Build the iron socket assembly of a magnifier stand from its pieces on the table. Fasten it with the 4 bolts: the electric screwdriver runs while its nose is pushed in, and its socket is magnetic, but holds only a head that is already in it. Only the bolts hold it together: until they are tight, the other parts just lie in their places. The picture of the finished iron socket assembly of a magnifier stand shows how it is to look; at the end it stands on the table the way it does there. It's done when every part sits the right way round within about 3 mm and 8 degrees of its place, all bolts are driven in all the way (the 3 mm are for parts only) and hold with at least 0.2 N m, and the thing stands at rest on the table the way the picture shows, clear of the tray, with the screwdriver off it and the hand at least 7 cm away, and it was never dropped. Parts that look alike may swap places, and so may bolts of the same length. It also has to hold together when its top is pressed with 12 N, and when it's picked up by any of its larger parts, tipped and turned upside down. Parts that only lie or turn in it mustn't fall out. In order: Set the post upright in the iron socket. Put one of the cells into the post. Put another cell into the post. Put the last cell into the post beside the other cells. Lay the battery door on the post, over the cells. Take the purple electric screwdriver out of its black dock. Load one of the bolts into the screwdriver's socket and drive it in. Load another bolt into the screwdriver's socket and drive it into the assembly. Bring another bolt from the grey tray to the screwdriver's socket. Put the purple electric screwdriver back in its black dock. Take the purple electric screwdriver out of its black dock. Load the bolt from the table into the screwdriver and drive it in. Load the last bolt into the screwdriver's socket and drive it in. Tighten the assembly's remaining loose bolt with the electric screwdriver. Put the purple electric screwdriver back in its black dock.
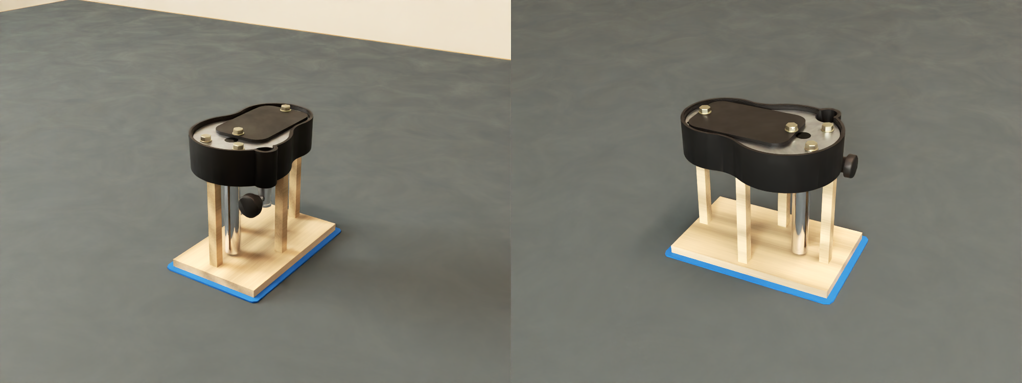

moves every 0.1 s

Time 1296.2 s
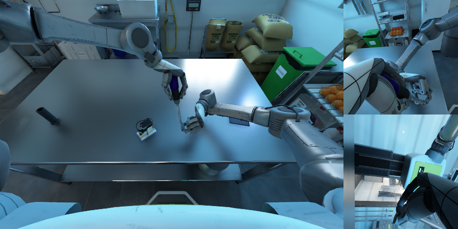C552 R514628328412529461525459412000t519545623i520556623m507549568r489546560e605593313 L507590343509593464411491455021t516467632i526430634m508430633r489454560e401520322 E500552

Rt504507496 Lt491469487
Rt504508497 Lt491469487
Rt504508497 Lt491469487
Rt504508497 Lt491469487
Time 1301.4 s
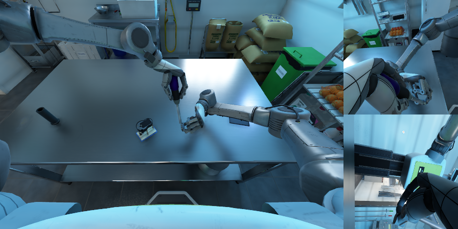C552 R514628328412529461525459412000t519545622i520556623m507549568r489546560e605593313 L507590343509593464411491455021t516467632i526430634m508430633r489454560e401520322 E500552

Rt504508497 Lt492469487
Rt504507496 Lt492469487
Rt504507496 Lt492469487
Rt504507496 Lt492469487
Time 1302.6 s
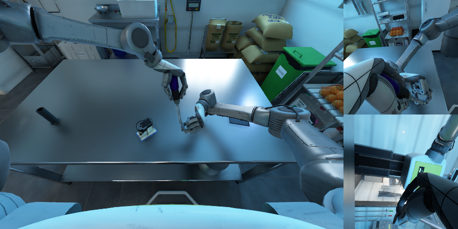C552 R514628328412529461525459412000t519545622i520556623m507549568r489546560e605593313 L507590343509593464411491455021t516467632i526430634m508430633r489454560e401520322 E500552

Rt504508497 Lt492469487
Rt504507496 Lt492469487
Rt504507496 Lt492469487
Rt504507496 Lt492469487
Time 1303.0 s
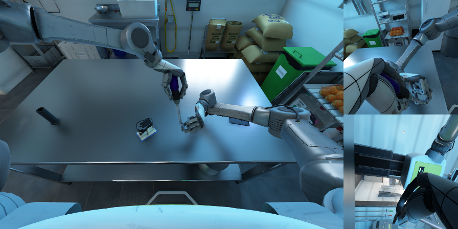C552 R514628328412529461525459412000t519545622i520556623m507549568r489546560e605593313 L507590343509593464411491455021t516467632i526430634m508430633r489454560e401520322 E500552

Rt504507497 Lt492469487
Rt504508497 Lt492469487
Rt504508497 Lt492469487
Rt504508496 Lt492469487
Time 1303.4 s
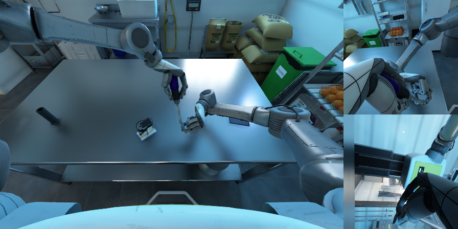C552 R514628328412529461525459412000t519545623i520556623m507549568r489546560e605593313 L507590343509593464411491455021t516467632i526430634m508430633r489454560e401520322 E500552

Rt504507496 Lt492469487
Rt504507496 Lt492469487
Rt504507497 Lt492469487
Rt504508497 Lt492469487
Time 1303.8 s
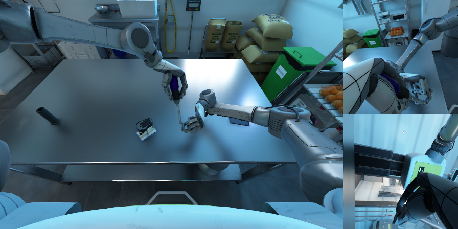C552 R514628328412529461525459412000t519545622i520556623m507549568r489546560e605593313 L507590343509593464411491455021t516467632i526430634m508430633r489454560e401520322 E500552

Rt504508497 Lt492469487
Rt504507496 Lt492469487
Rt504507496 Lt492469487
Rt504507496 Lt492469487
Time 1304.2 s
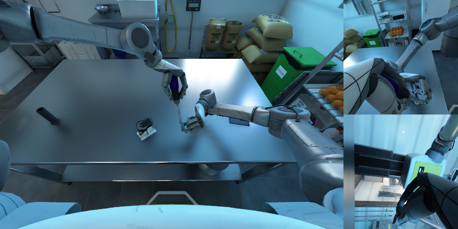C552 R514628328412529461525459412000t519545622i520556623m507549568r489546560e605593313 L507590343509593464411491455021t516467632i526430634m508430633r489454560e401520322 E500552

Rt504508497 Lt492469487
Rt504508497 Lt492469487
Rt504508497 Lt492469487
Rt504507496 Lt492469487
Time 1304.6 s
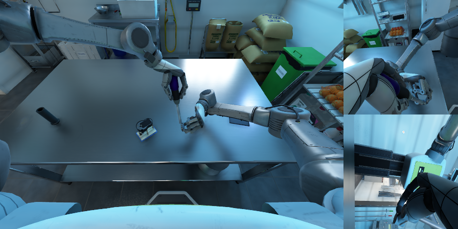C552 R514628328412529461525459412000t519545623i520556623m507549568r489546560e605593313 L507590343509593464411491455021t516467632i526430634m508430633r489454560e401520322 E500552

Rt504507496 Lt492469487
Rt504507496 Lt492469487
Rt504508497 Lt492469487
Rt504508497 Lt492469487
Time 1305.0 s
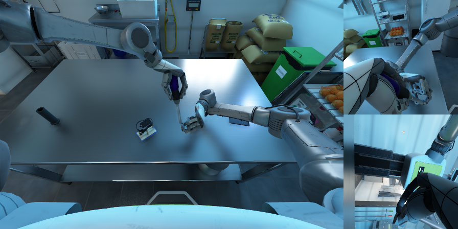C552 R514628328412529461525459412000t519545622i520556623m507549568r489546560e605593313 L507590343509593464411491455021t516467632i526430634m508430633r489454560e401520322 E500552

Rt504508497 Lt492469487
Rt504507496 Lt492469487
Rt504507496 L500500498500501500500t492469487
Rt504507496 L501502497t492469487e503501502
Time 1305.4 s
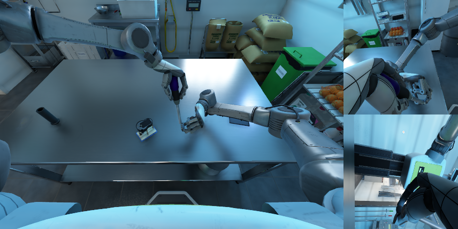C552 R514628328412529461525459412000t519545622i520556623m507549568r489546560e605593313 L507590343509593463411491455021t516467632i526430634m508430633r489454560e401520322 E500552

Rt504508497 L501504496501502499500t492469487
Rt504508497 L502506495501503499500t492469487e504503502
Rt504508497 L502508495501503499500t492469487
Rt504507496 L502507496501503499500t492469487e505503503
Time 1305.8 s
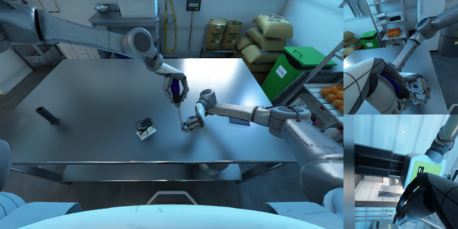C552 R514628328412529461525459412000t519545623i520556623m507549568r489546560e606593313 L508593341508593464409492459021t516467632i526430634m508430633r489454560e402520322 E500552

Rt504507496 L501505496t492469487
Rt504507496 L501503497t492469487e504499502
Rt504507497 L500503497t492469487
Rt504508497 L500501498t492469487e503498501
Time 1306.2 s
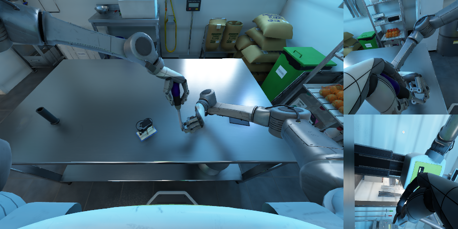C552 R514628328412529461525459412000t519545622i520556623m507549568r489546560e605593313 L508595341508593464409493460021t516467632i526430634m508430633r489454560e403519323 E500552

R500499499t504508497 L500500498t492469487e504497501
Rt504508496 L500499498t492469487e504496501
Rt504507496 L500500498501503499500t492469487
Rt504507496 L500500499501505498500t492469487
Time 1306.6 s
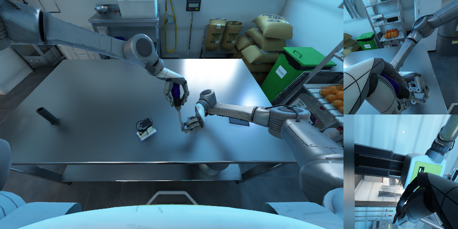C552 R514628328412529461525459412000t519545622i520556623m507549568r489546560e605594313 L509596340508593465408493461021t516467632i526430634m508430633r489454560e404518323 E500552

Rt504507497 L499499500501506497500t492469487
Rt504508497 L499498498501507497500t492469487
Rt504508497 L500498498501502499500t492469487
Rt504507497 L501499499499493503500t492470487e508486499
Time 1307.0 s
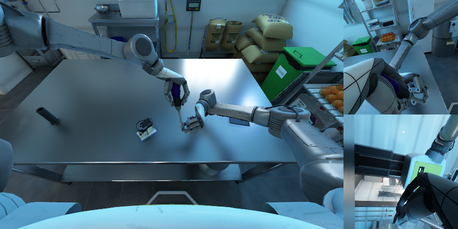C552 R515628328412529461525459412000t519545623i520556623m507549568r489546560e606593313 L509596340509593465406496466021t516467632i526430634m508430633r489454560e403522323 E500552

Rt504507497 L500499499498487505500t492469487e514472497
Rt504507496 L500498498497486506500t492469487e516467496
Rt504507496 L499498498498486506500t492469487e519467495
Rt504507496 L500498499498486505500t492470487e522467494
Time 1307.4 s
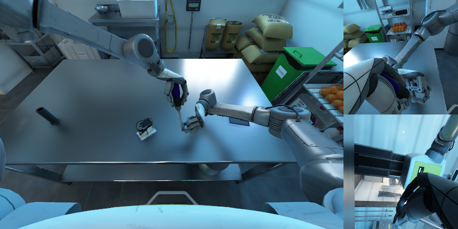C552 R514628328412529461525459412000t519545622i520556623m507549568r489546560e605593313 L508596340508593463414488450021t516467632i526430634m508430633r489454560e409508321 E500552

Rt504507497 L500498499499494502500t492470487
Rt504507497 L499498500501505499500t492469487e499505502
Rt504508497 L498498500503512496500t492469487
Rt504508497 L498498499503514494500t492470487
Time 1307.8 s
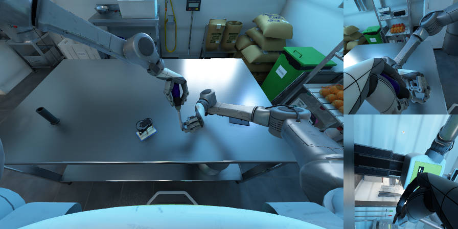C552 R514628328412529461525459412000t519545623i520556623m507549568r489546560e605593313 L508596341508593464412490454021t516467632i526430634m508430633r489454560e410506321 E500552

Rt504508496 L499498498502514494500t492470487
Rt504507496 L500499499502514495500t492470487
Rt504507497 L500499499503514495500t492470487
Rt504507497 L499498498503514494500t492470487
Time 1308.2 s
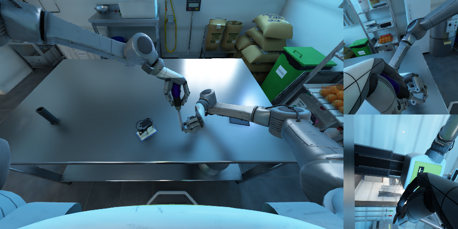C552 R514628328412529461525459412000t519545623i520556623m507549568r489546560e605593313 L509596340508594466403499474021t516467632i526430634m508430633r489454560e405517323 E500552

Rt504508497 L499498498501506497500t492470487
Rt504507496 L500499499498495502500t492470487
Rt504507496 L501499499497488505500t492470487
Rt504507496 L501499498498487506500t492470487
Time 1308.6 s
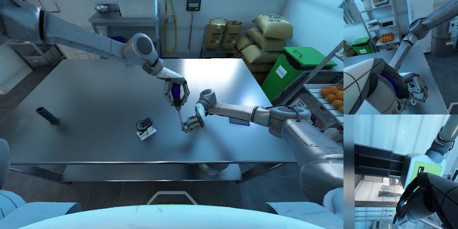C552 R515628328412529461525459412000t519545622i520556623m507549568r489546560e606593313 L509596340509593465406496466021t516467632i526430634m508430633r489454560e405516323 E500552

Rt504507496 L500499498499490504500t492470487
Rt504508497 L499499498499495502500t492470487
Rt504508497 L499498499t492470487
Rt504508497 Lt492470487
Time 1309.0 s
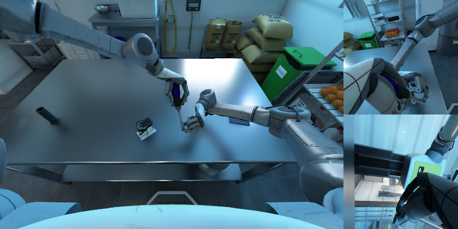C552 R515628328412529461525459412000t519545623i520556623m507549568r489546560e605593313 L509596340508593464409493460021t516467632i526430634m508430633r489454560e407511322 E500552

Rt504507497 Lt492470487
Rt504507497 Lt492470487
Rt504507497 Lt492470487
Rt503506497i500495497 Lt492470487
Rt503505498i500496498 Lt492470487
R500500498t502504498m500500501r500500501 Lt492470487
R501501498t502503498i500497499m500499502 Lt492470487
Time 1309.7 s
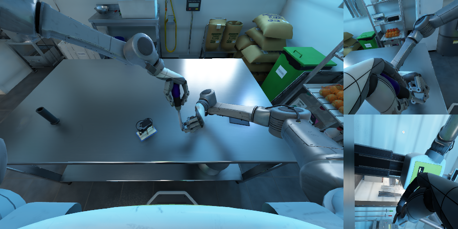C552 R515628328412529461525459412000t519545623i520556623m507549568r489546560e606593313 L509596340508593464409493460021t516467632i526430634m508430633r489454560e407511322 E500552

R501502497t502503498m500499503r500499502 Lt492470487
R501503497t502503499m500499503r500499502 Lt492470487
Rt502503499i501498499m500500503r500499503 Lt492470487
R500500499i500498499 Lt492470487
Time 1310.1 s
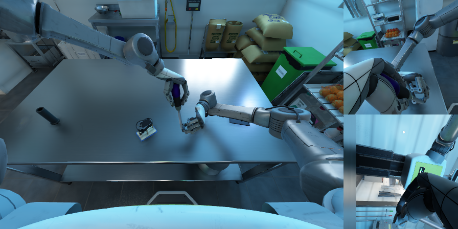C552 R515629327412529461525459412000t519546622i520556623m507547571r489545563e606594313 L509596340508593464409493460021t516467632i526430634m508430633r489454560e407511322 E500552

R500500499m500500502r500500502 Lt492470487
Lt492470487
Rm500500502r500500501 Lt492470487
Rr500499501 Lt492470487
Lt492470487
Lt492470487
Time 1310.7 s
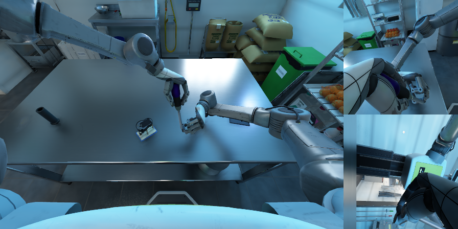C552 R515629327412529461525459412000t519546622i520556623m507547574r489544566e606594313 L509596340508593464409493460021t516467632i526430634m508430633r489454560e407511322 E500552

Lt492470487
Lt492470487
Lt492470487
Rr500500501 Lt492470487
Lt492470487
Lt492470487
Lt492470487
Lt492470487
Lt492470487
Lt492470487
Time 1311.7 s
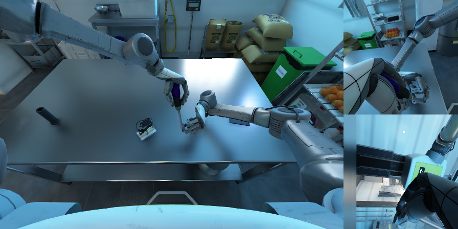C552 R515629327412529461525459412000t519546622i520556623m507547574r489544566e606594313 L509596340508593464409493460021t516467632i526430634m508430633r489454560e407511322 E500552

Lt492470487
Lt492470487
Lt492470487
Lt492470487
Lt492470487
Lt492470487
Lt492470487
Lt492470487
Lt492470487
Lt492470487
Lt492470487
Lt492470487
Lt492470487
Lt492470487
Lt492470487
Lt492470487
Lt492470487
Lt492470487
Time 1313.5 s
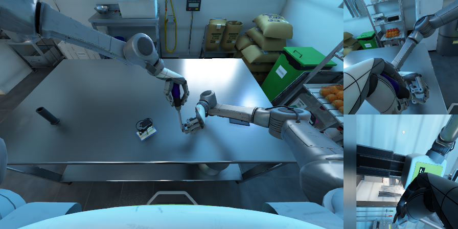C552 R515629327412529461525459412000t519546622i520556623m507547574r489544566e606594313 L509596340508593464409493460021t516467632i526430634m508430633r489454560e407511322 E500552

Lt492470487
Lt492470487
Lt492470487
Lt492470487
Lt492470487
Lt492470487
Lt492470487
Lt492470487
Lt492470487
Lt492470487
Lt492470487
Lt492470487
Lt492470487
Lt492470487
Lt492470487
Lt492470487
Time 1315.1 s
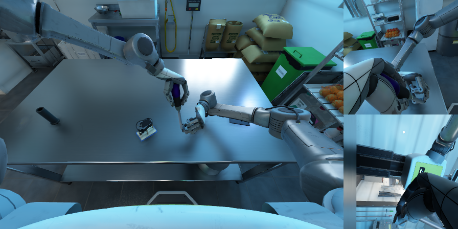C552 R515629327412529461525459412000t519546622i520556623m507547574r489544566e606594313 L509596340508593464409493460021t516467632i526430634m508430633r489454560e407511322 E500552

Lt492470487
Lt492470487
Lt492470487
Lt492470487
Lt492470487
Lt492470487
Lt492470487
Lt492470487
Lt492470487
Lt492470487
Lt492470487
Lt492470487
Lt492470487
Lt492470487
Lt492470487
